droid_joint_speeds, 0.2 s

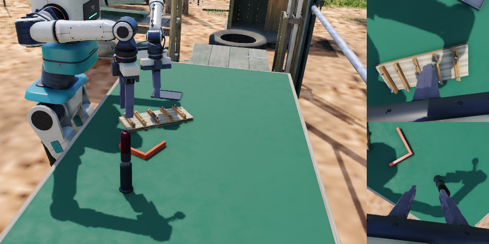R joints 126 73 -120 75 -81 97 -29, 438 -553 1030, 0 1 -100, 48 -88 -1, 58. L joints 99 9 -116 94 92 -53 23, 445 -43 857, 11 -20 -97, 88 48 0, 0. Torso joints 370. Base. Camera 729 -1654 1598, -9 88 -47, 99 13 6

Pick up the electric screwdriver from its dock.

[-0.16, -0.13, 0.03, -0.65, 0.00, -0.05, -0.29, 0.55, -0.10, -0.03, 0.13, -0.22, 0.28, -0.23, -1.00, 1.00, 0.000, 0.000, 0.000, 0.00]
